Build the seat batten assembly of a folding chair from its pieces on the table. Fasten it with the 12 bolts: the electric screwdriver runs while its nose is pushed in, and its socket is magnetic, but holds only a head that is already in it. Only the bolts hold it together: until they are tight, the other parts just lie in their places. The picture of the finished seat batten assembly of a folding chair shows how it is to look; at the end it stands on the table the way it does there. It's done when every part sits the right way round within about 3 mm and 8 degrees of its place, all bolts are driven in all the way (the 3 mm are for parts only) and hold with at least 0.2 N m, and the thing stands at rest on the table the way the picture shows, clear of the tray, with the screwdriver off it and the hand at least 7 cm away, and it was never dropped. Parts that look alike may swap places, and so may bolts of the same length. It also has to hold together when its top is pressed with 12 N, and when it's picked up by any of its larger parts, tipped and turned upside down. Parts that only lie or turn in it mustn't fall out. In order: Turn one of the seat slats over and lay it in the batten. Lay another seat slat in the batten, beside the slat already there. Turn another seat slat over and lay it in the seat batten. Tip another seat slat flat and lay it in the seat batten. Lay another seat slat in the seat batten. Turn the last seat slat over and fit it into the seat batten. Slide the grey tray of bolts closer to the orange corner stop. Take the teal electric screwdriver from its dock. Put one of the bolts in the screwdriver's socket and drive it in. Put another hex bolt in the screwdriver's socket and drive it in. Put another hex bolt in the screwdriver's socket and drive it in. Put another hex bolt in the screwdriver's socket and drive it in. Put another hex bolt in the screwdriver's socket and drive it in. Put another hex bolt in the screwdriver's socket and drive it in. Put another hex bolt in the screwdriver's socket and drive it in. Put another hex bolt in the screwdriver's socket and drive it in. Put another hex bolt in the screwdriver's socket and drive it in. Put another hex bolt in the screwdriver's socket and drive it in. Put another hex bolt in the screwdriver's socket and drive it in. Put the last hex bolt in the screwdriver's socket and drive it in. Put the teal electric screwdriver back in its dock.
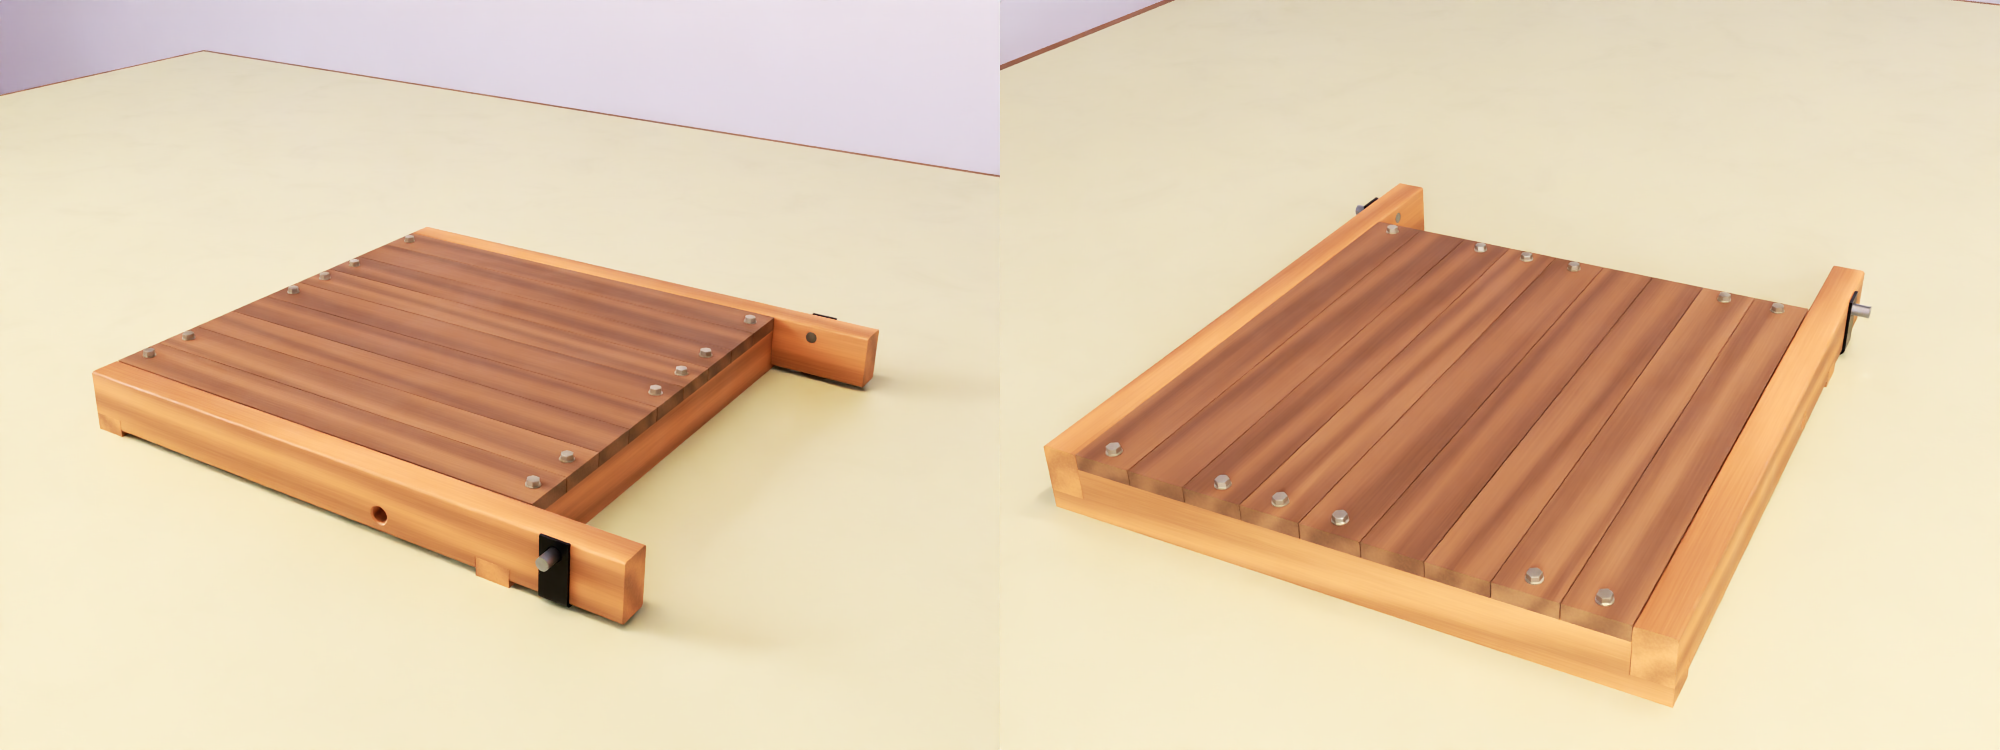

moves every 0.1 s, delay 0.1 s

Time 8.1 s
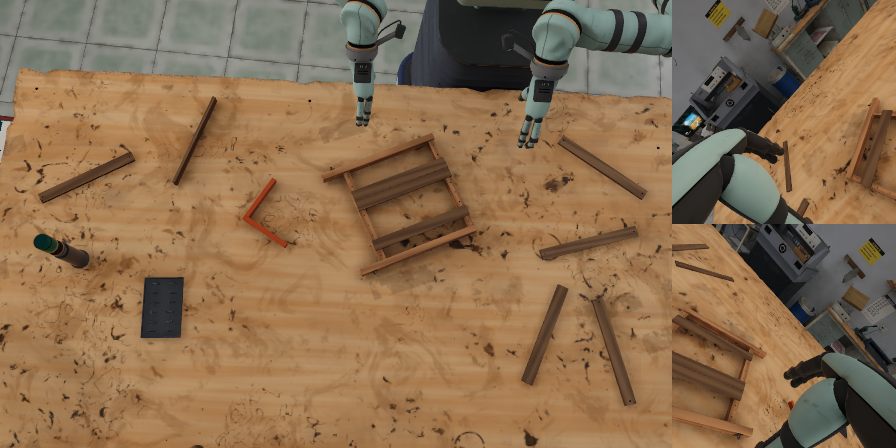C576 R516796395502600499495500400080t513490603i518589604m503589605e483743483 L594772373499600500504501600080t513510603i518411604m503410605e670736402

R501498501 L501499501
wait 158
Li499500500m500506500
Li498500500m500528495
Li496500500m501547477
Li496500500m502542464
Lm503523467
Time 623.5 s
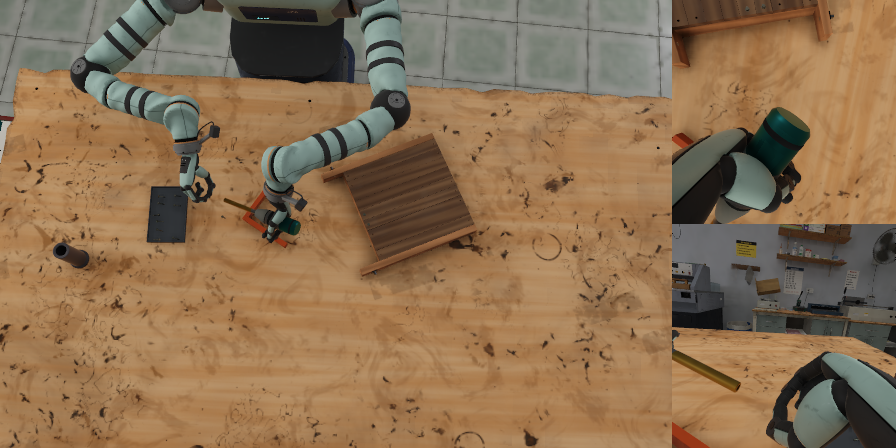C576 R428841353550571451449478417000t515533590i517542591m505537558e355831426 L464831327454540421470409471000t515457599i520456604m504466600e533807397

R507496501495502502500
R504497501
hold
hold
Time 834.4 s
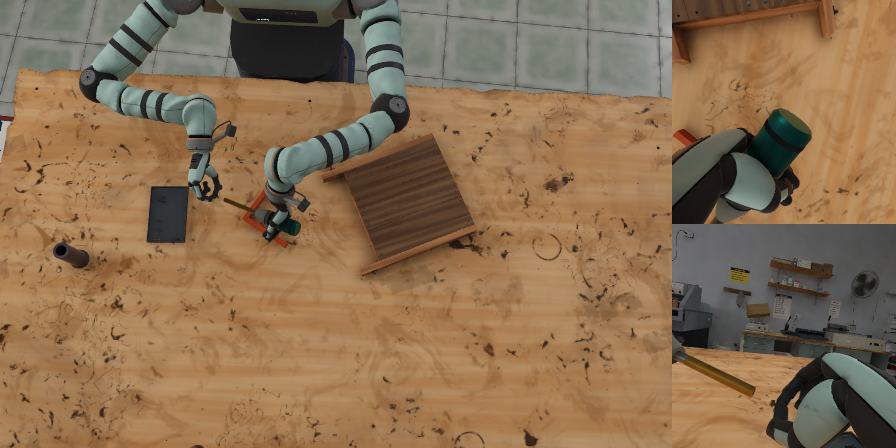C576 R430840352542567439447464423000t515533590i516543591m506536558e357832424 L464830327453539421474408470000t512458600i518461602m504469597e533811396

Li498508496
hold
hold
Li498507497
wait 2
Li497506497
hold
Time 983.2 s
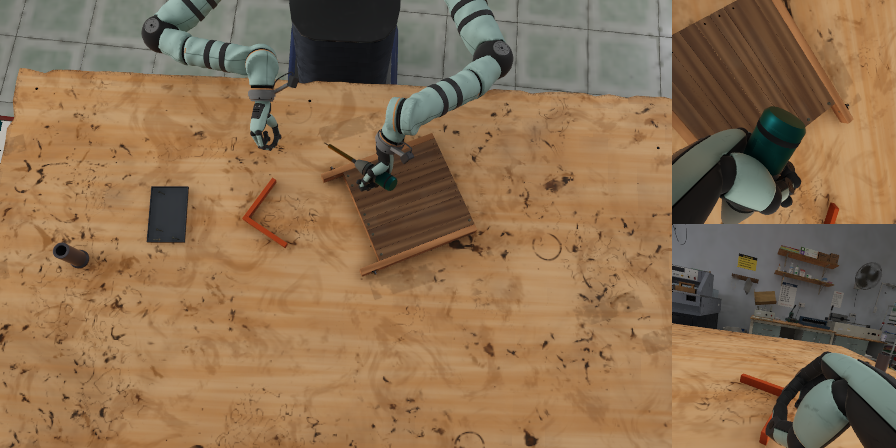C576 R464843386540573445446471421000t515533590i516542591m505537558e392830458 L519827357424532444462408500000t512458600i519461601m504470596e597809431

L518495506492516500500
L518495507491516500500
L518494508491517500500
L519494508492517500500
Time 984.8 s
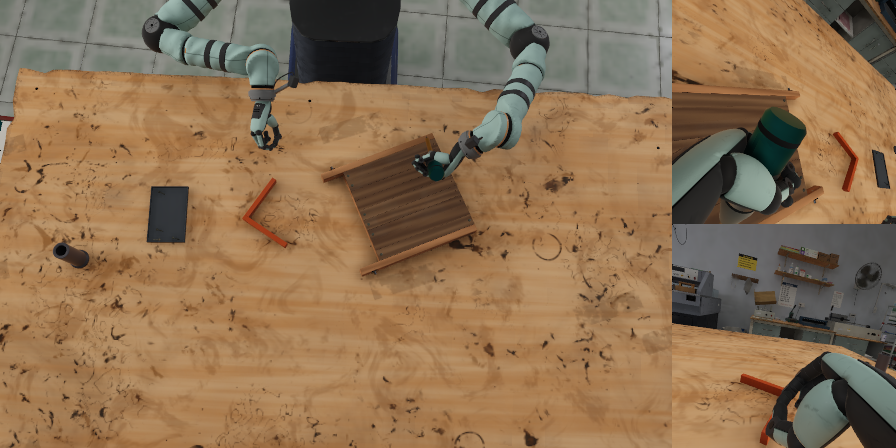C576 R464843386540573445446471421000t515533590i516542591m505537558e392830457 L550822370405520524502427569000t512458600i519461601m504470597e617816444

L506508504496508499500
L503510503498504500500
L501509502
L499505502500500499500
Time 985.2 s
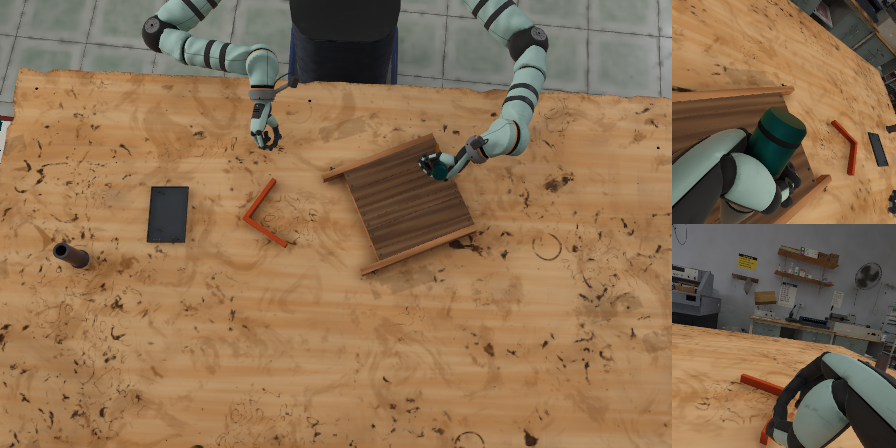C576 R464843386540573445446471421000t515533590i516542591m505537558e392830457 L552827371408522532509431572000t512458600i519461601m504470596e617819444

L499501502
hold
hold
hold
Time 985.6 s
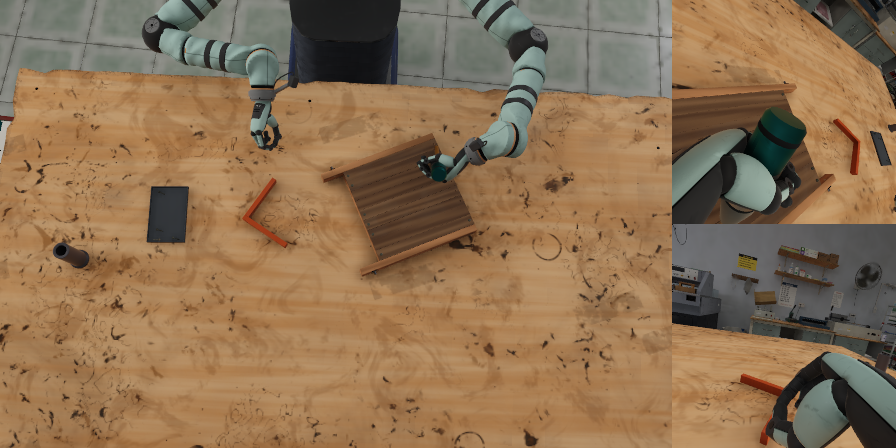C576 R464843386540573445446471421000t515533590i516542591m505537558e392830457 L552828371408522532509431572000t512458600i519461601m504470596e617819444

hold
L499498501499500499500t508488495
hold
hold
L500497502
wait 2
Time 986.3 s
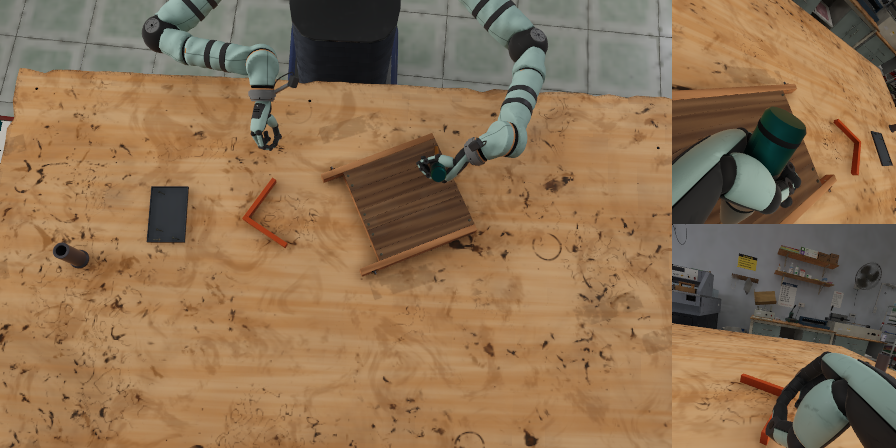C576 R464843386540573445446471421000t515533590i516542591m505537558e392830457 L552828371408523532508431572000t512459600i519461601m504470596e617819444

Lm500503499
Li497514492
Lt509488494m500503498
hold
hold
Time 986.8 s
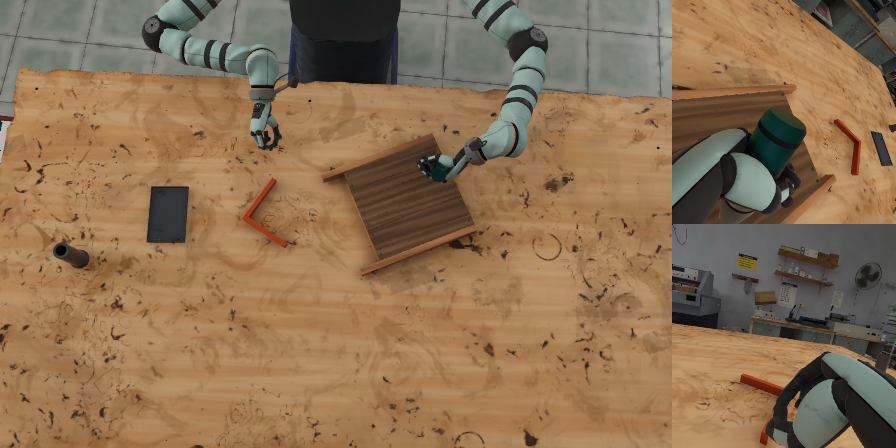C576 R464843386540573445446471421000t515533590i516542591m505537558e392830457 L552828371408523532508431572000t512459600i518461601m504470597e617819444

hold
hold
hold
hold
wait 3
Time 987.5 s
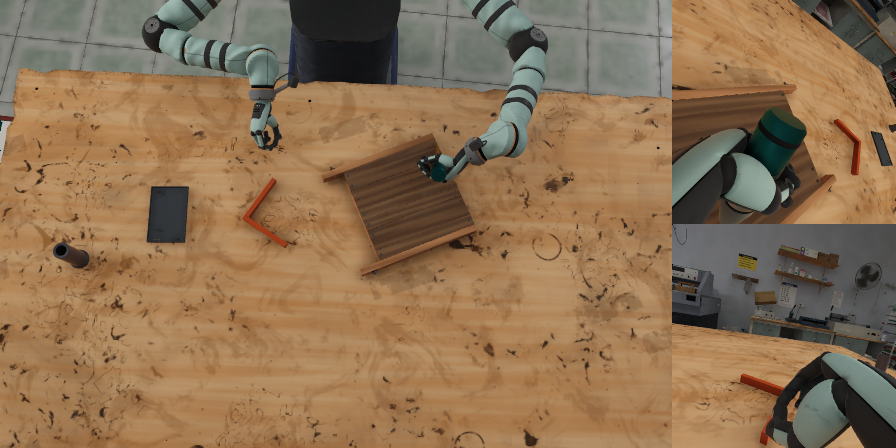C576 R464843386540573445446471421000t515533590i516542591m505537558e392830457 L552828371408523532508431572000t512459600i518461601m504470596e617819444

hold
hold
hold
hold
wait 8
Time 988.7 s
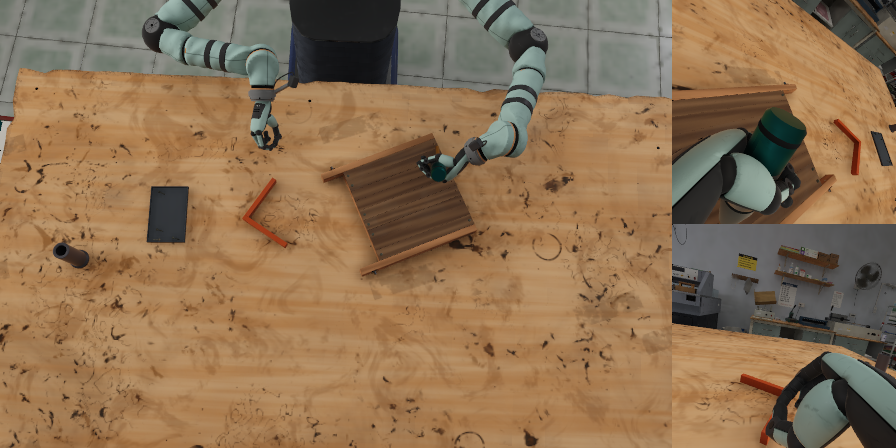C576 R464843386540573445446471421000t515533590i516542591m505537558e392830457 L552828371408523532508431572000t512459600i518461601m504470597e617819444

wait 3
Lm500502499
hold
L499498502
L498500503
L497501503500500500500
L497502504
L498503505
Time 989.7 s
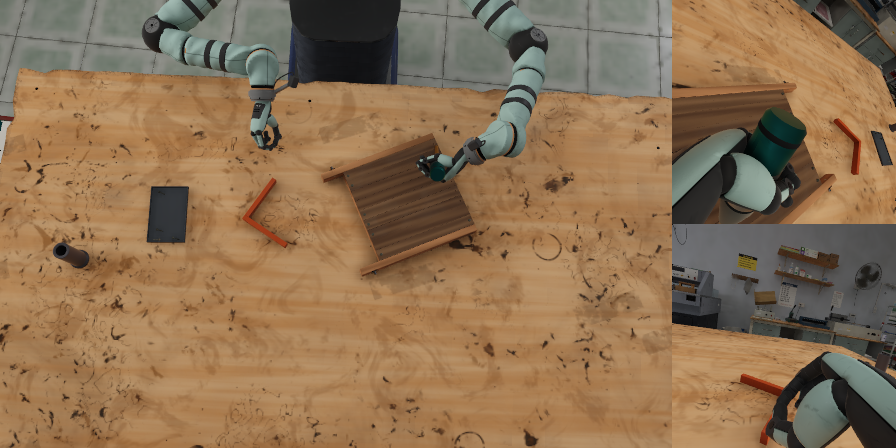C576 R464843386540573445446471421000t515533590i516542591m505537558e392830457 L551829372408522532509431572000t512459600i518461601m504470597e618820445

L499503505
L500502504
L500501504
L500500504
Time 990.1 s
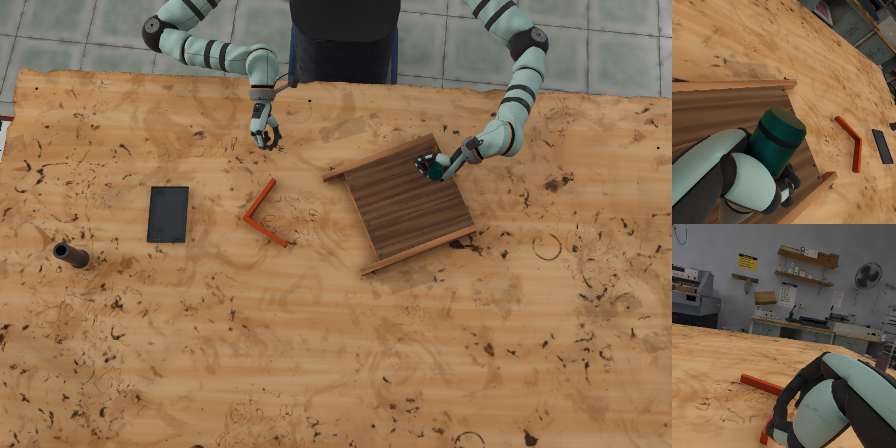C576 R464843386540573445446471421000t515533590i516542591m505537558e392830457 L551831373408522532509431572000t512459600i518461601m504470597e619821446

L500500503
hold
hold
hold
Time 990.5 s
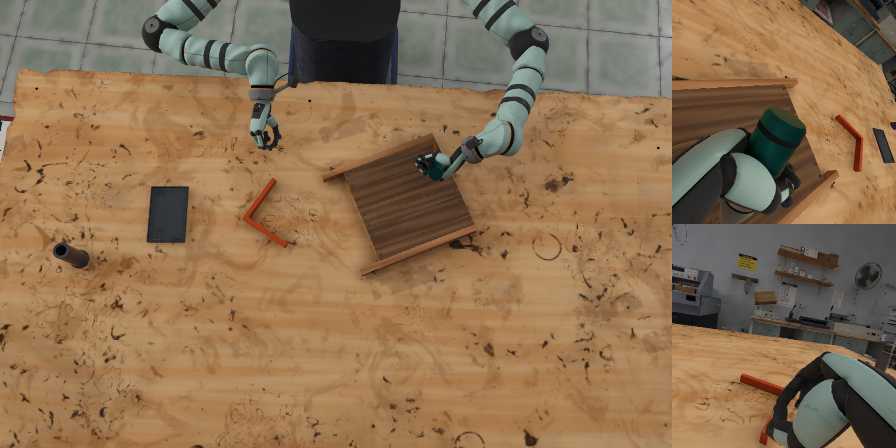C576 R464843386540573445446471421000t515533590i516542591m505537558e392830458 L551832374408523533508431572000t512459600i518461601m504470597e619821446

hold
hold
hold
hold
hold
hold
hold
hold
hold
Lm499503498
hold
Li497513492
Lt510487494
Lm500503497
hold
Lm500503498
Lm500502499
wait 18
L501497505497500501500
L502494510493500501500
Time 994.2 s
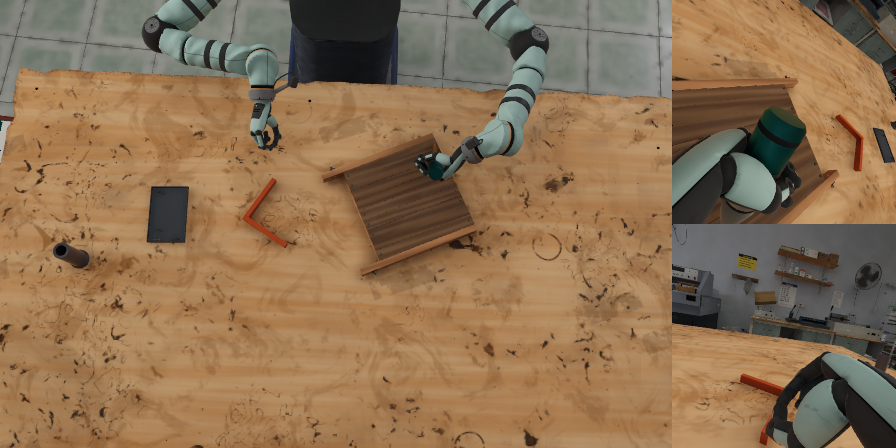C576 R464843386540573445446471421000t515533590i516542591m505537558e392830457 L551831374408523532509432572000t513459600i519461601m504471596e619821446

L502491516489499502500
L503490519486499503500
L504489521484500504500
L504489523483500504500
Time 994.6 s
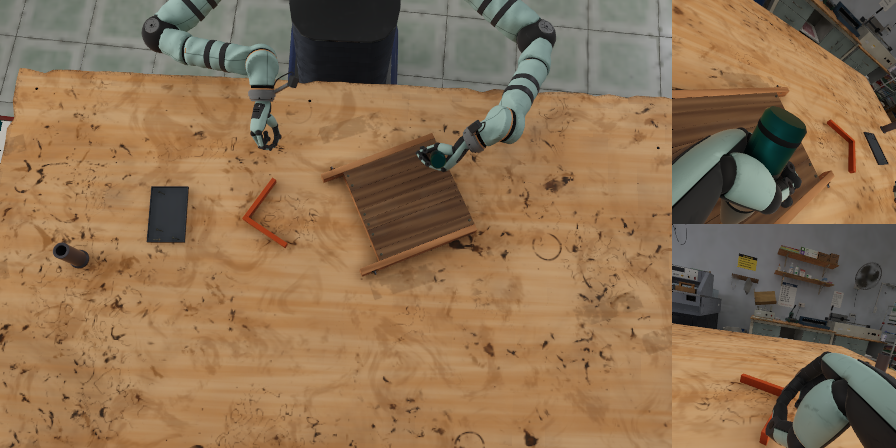C576 R464843386540573445446471421000t515533590i516542591m505537558e392830458 L552828380407526528510447584000t513459600i519461601m504470596e627822455

L504491523483500504500
L504493523484500504500
L504494523484501504500
L505494523483501504500
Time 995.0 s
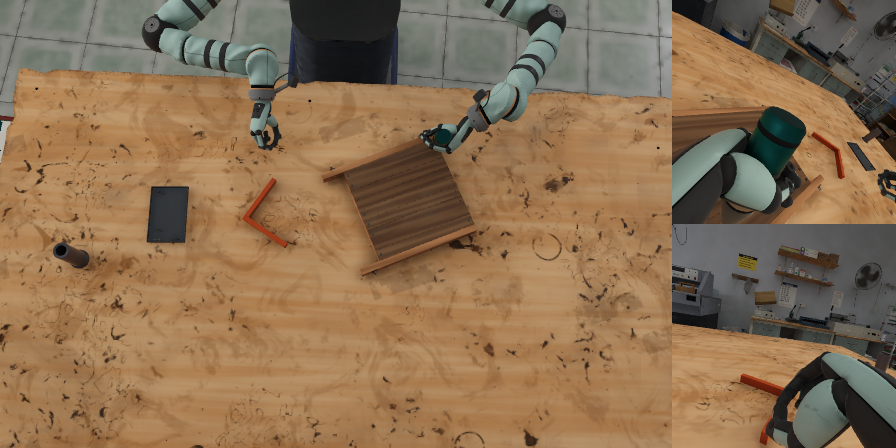C576 R464843386540573445446471421000t515533590i516542591m505537558e392830457 L554824389406527521512470595000t513459600i519461601m504470596e634824467

L504495521485500504500
L502497517489500503500
L501499512492501502500
L501499507496501501500
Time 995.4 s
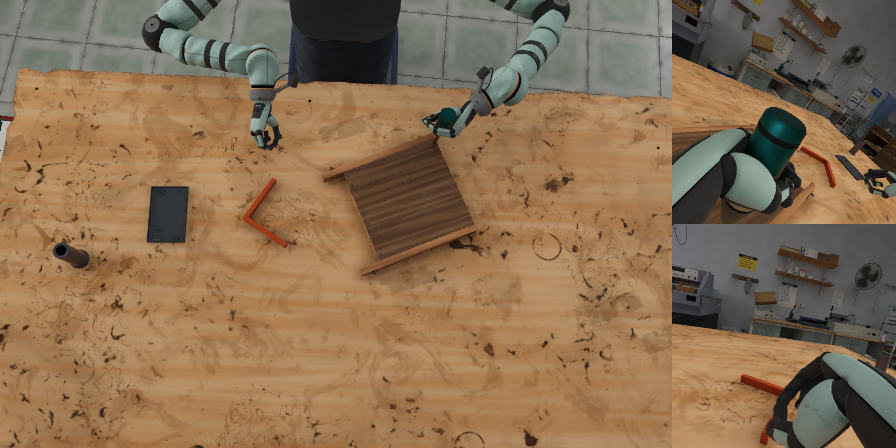C576 R464843386540573445446471421000t515533590i516542591m505537558e392830457 L556823397405526515513491599000t513459600i519461601m504470596e637829475

L500499504
hold
hold
hold
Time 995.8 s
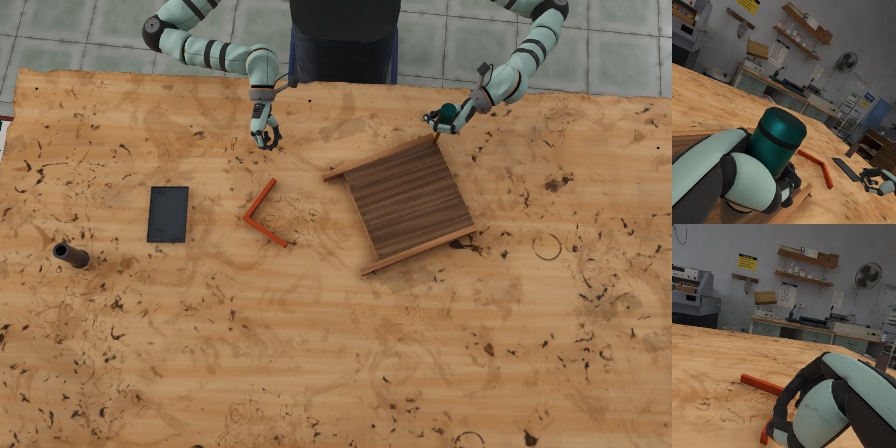C576 R464843386540573445446471421000t515533590i516542591m505537558e392830457 L556824398405526515514494599000t513459600i519461601m504470596e637830476

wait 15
Lm500502499
hold
hold
L500501501
L499503501
L499504502
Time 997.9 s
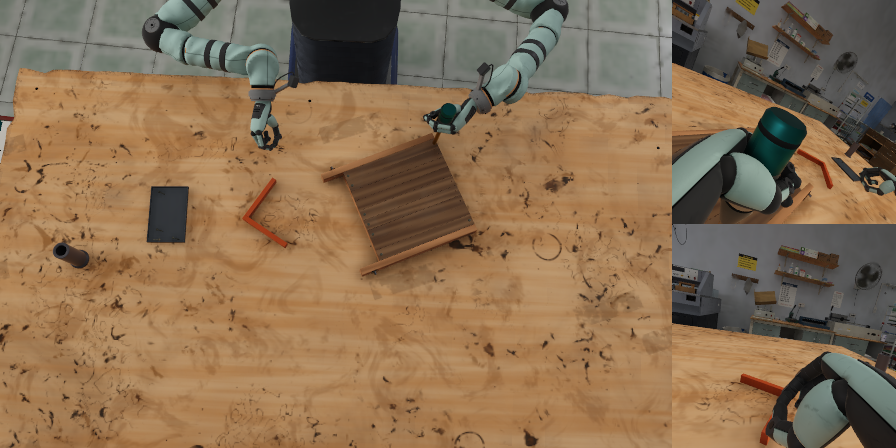C576 R464843386540573445446471421000t515533590i516542591m505537558e392830457 L556824398405526515514494599000t513459600i519461601m504470597e637830476

L500504501500500500500
L500503501
L500503501
hold
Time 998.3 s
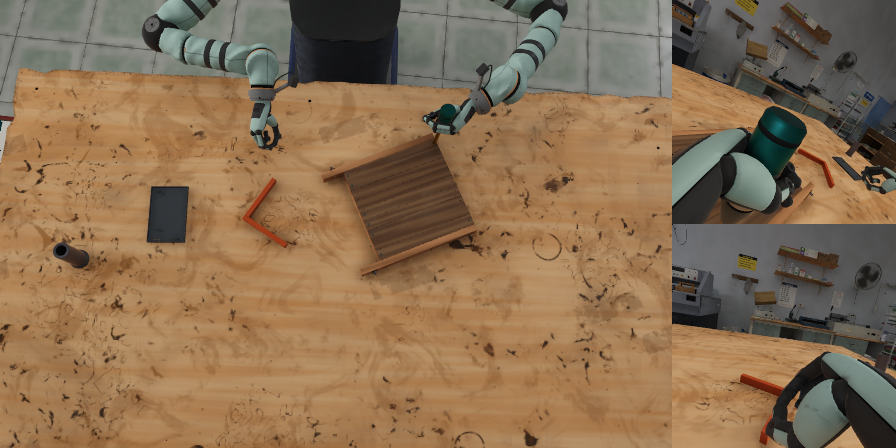C576 R464843386540573445446471421000t515533590i516542591m505537558e393830457 L556825398405527515514495599000t513458600i519461601m504470597e637831476

hold
L500503501
hold
hold
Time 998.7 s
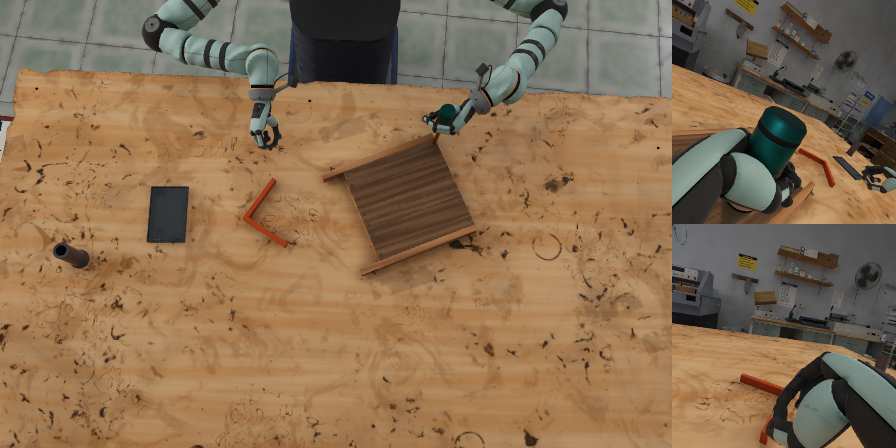C576 R464843386540573445446471421000t515533590i516542591m505537558e393830457 L556825398405527515514495599000t513458600i519461601m504470597e637831476

hold
L500503500
Lt509488495
L499503501
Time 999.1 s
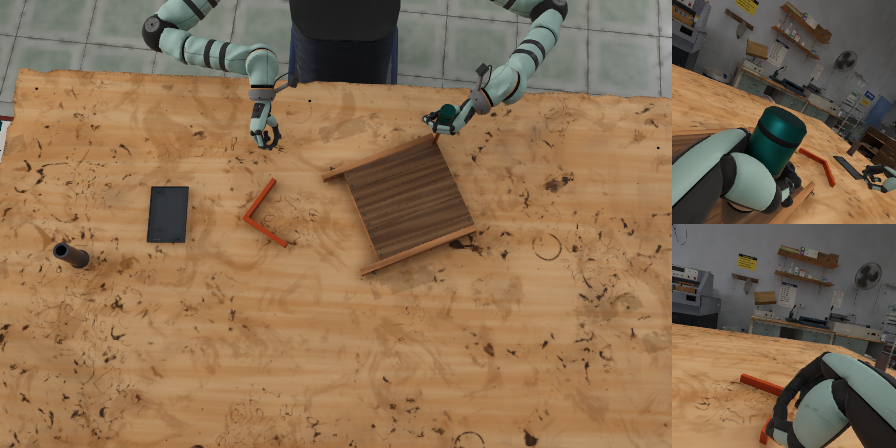C576 R464843386540573445446471421000t515533590i516542591m505537558e393830457 L556826398405527515514495599000t513459600i519461601m504470597e637831476

hold
L500504501t509488494
hold
hold
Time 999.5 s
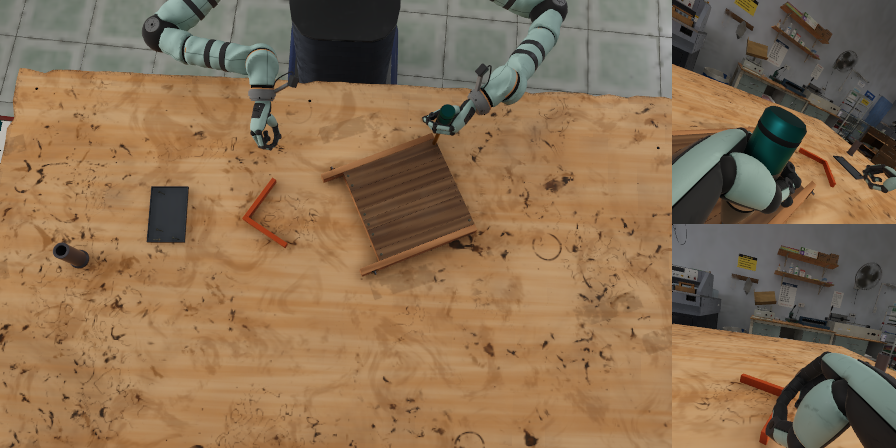C576 R464843386540573445446471421000t515533590i516542591m505537558e393830457 L556826398405527515514495599000t513458600i519461601m504470597e637831476

hold
hold
L499504501
hold
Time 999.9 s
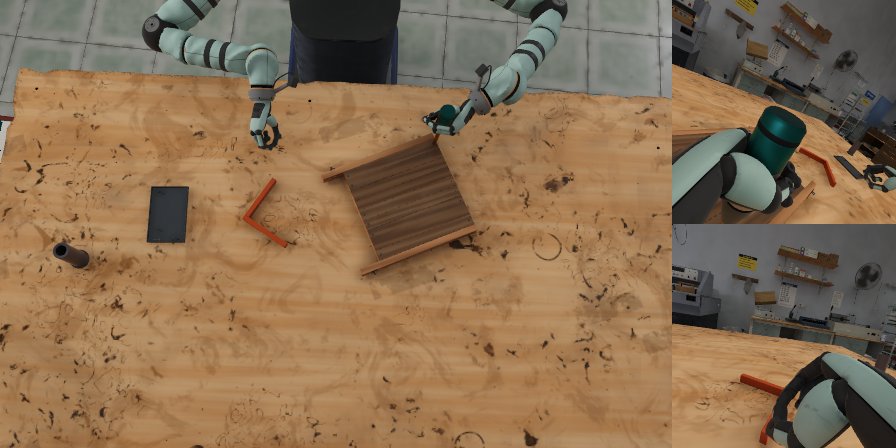C576 R464843386540573445446471421000t515533590i516542591m505537558e393830457 L556826398405527515514495599000t513458600i519461601m504470597e637831476

L500504501
hold
L500504501
hold
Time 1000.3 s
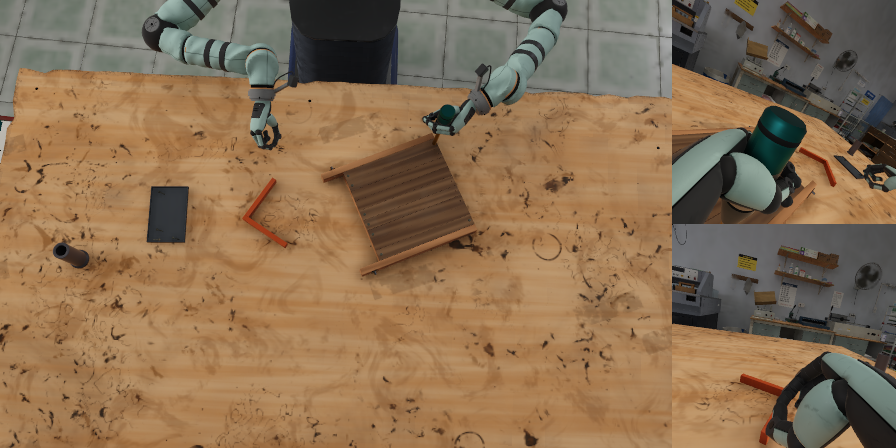C576 R464843386540573445446471421000t515533590i516542591m505537558e393830457 L556826398405528515514495599000t513458600i519461601m504470597e637831476

hold
hold
L500504501
hold
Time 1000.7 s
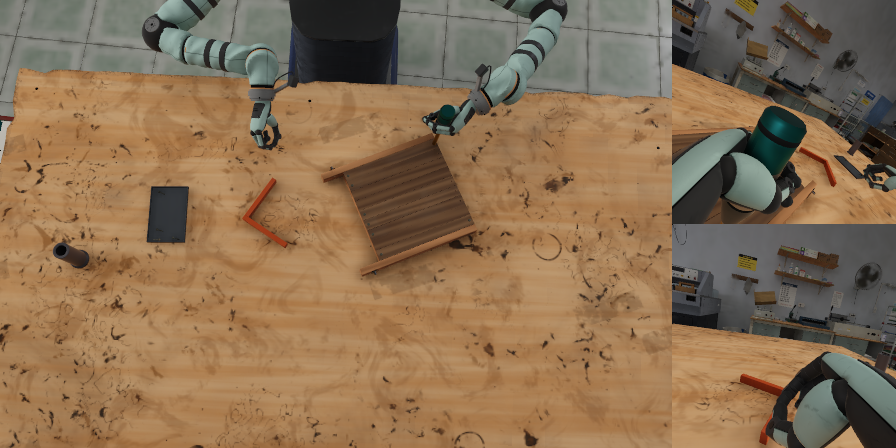C576 R464843386540573445446471421000t515533590i516542591m505537558e393830457 L556826398405528515514495599000t513458600i519461601m504470597e637831476

L500505500
hold
L499505501
hold
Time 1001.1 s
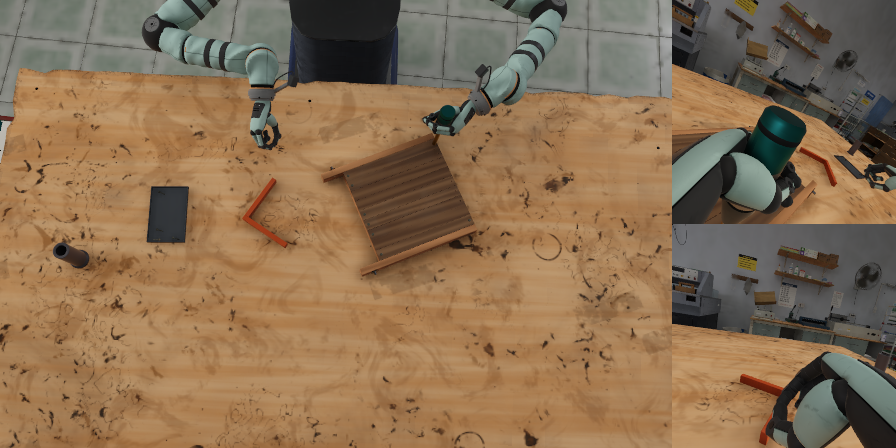C576 R464843386540573445446471421000t515533590i516542591m505537558e393830457 L556827398405528515514495599000t513458600i519461601m504470597e637831476

Lm499503498
hold
hold
hold
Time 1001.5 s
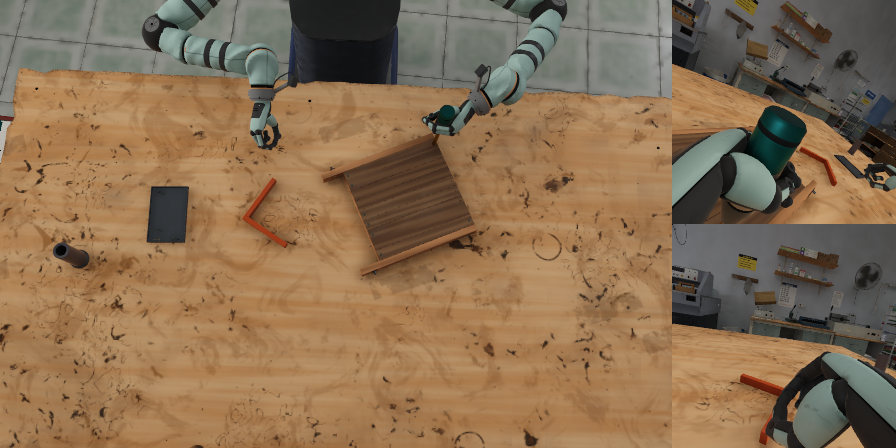C576 R464843386540573445446471421000t515533590i516542591m505537558e393830457 L556827398405528515514495599000t513458600i519461601m504470597e637831476

Lt508488495m500504497
L500505501
hold
L499505501t504482490i498505498m500499502
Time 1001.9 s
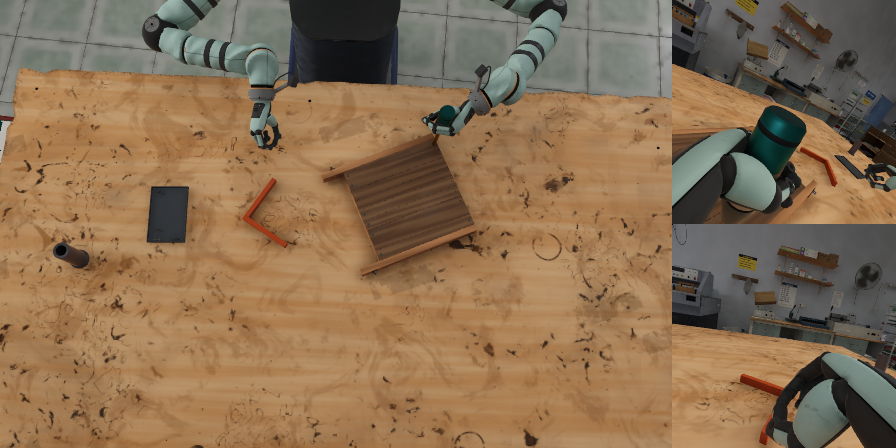C576 R464843386540573445446471421000t515533590i516542591m505537558e393830457 L556827398405528514513495599000t513459600i519461601m504471596e637831476

hold
Lt504483490
Lt504484491i498509496
hold
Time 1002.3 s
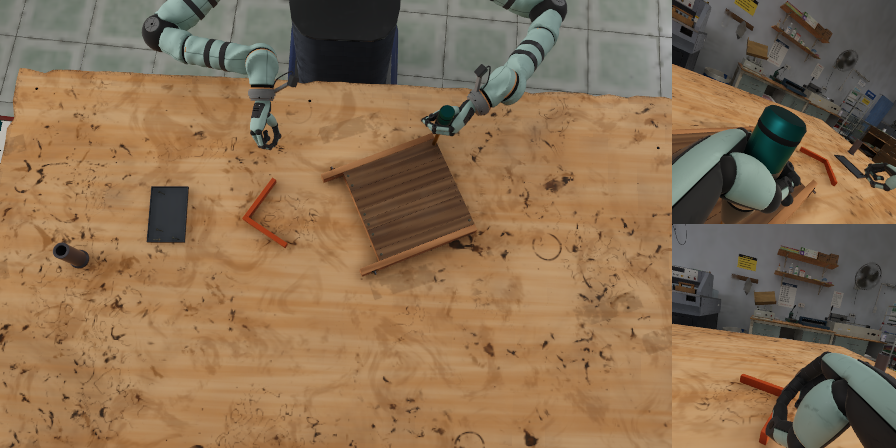C576 R464843386540573445446471421000t515533590i516542591m505537558e393830457 L556827398405528515514495599000t512457599i519458603m504469598e637831476

hold
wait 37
R498499501501500500500 L499503500
R495500502503501501500 L499500499502500501500
R490500504505502502500 L495499496505500498500
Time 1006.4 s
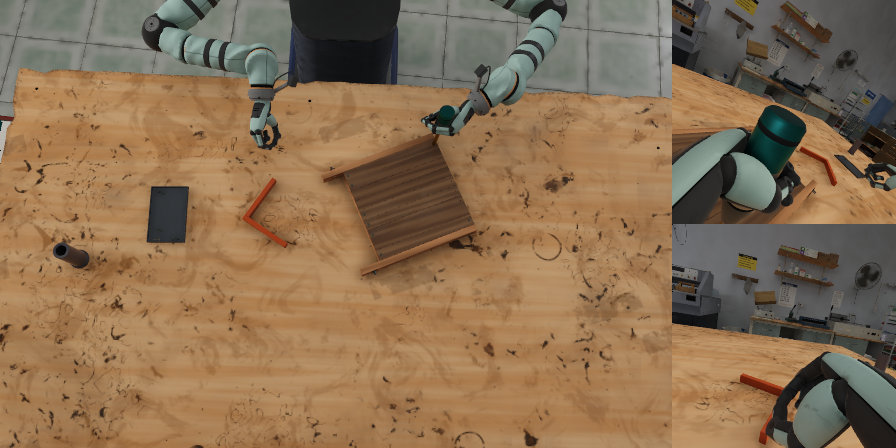C576 R463843386540574446445472421000t515533590i516542591m505537558e392829458 L555827398405528515514494599000t512457599i518458603m504469598e637831475

R485499506508503503500 L490500492509500494500
R479499508511504504500 L487502489511500491500
R474500509513505505500 L486504487513500489500
R471501510514506505500 L486506486514499488500
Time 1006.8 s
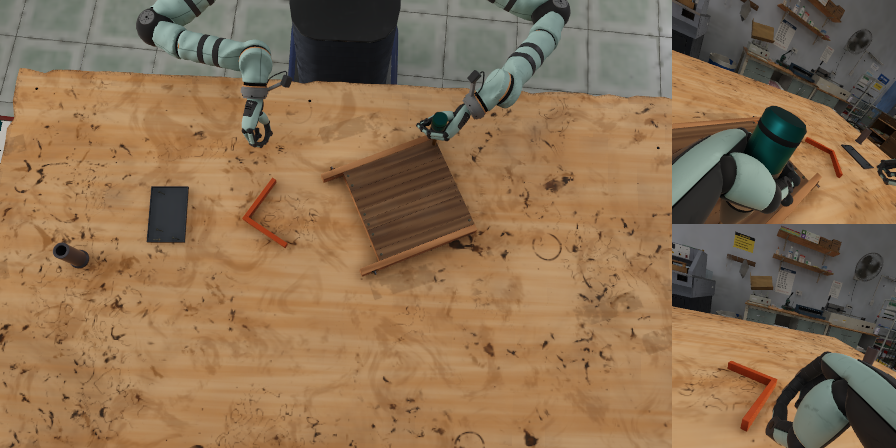C576 R455843389533583455443480421000t515533590i516542591m505537558e388823461 L551827393409536520513479597000t512457599i518458603m504469598e634822466

R470501510515506506500 L486508486513499487500
R471500510515506506500 L486509487513500487500
R472500510514506505500 L487510488513500487500
R475500509512505505500 L489508490511499488500
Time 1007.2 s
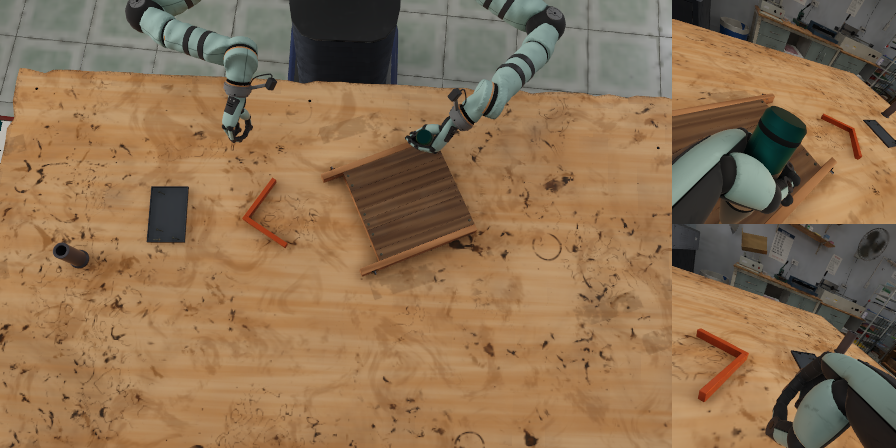C576 R442844394523593472437492423000t515533590i516542591m505537558e385815465 L545831387417548529507458590000t512457599i518458603m504469598e625817453

R479501508510504504500 L492504493508499491500
R486500506507503503500 L495498496505499495500
R492499505505502502500 L497492499
R496499504 L496487499501496500500
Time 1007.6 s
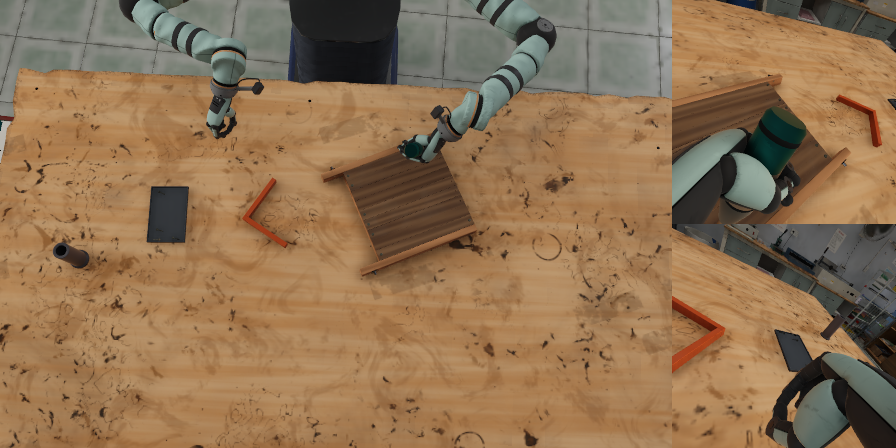C576 R434845397517597483433499426000t515533590i516542591m505537558e384811467 L542833384422553534501447585000t512457599i518458603m504469598e621814447

R498499502 L494486497503491502500
L492486495505487503500
L491485495506485503500
L490485495506484503500
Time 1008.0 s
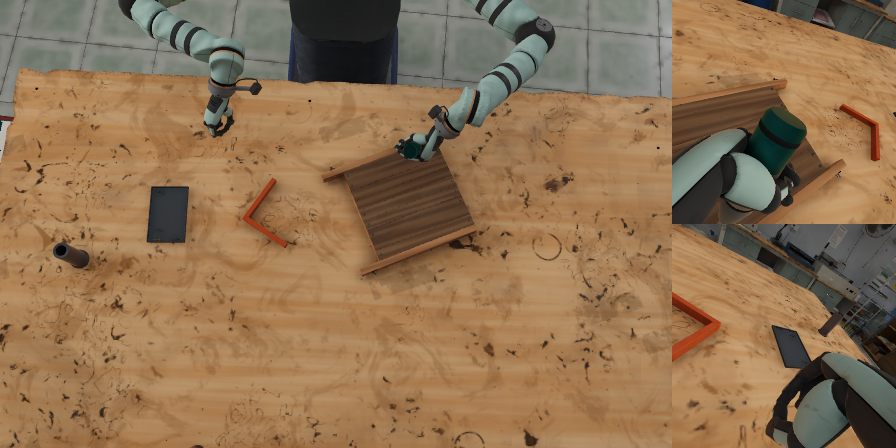C576 R433845398517597485432500426000t515533590i516542591m505537558e383811467 L539827381416549525490442581000t512457599i518458603m504469598e619812445

L490486494506483503500
L490485494506483503500
L490486495507483503500
L489487494507483503500
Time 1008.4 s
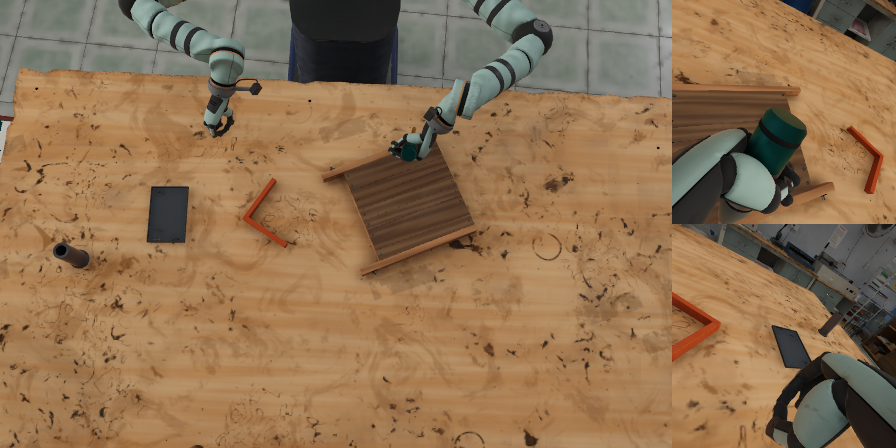C576 R433845398517597485432500426000t515533590i516542591m505537558e383811467 L534821378410543507473433570000t512457599i518458603m504469598e616809443

L488488493506484504500
L487492493506484504500
L486496492507483503500
L486497491507483503500
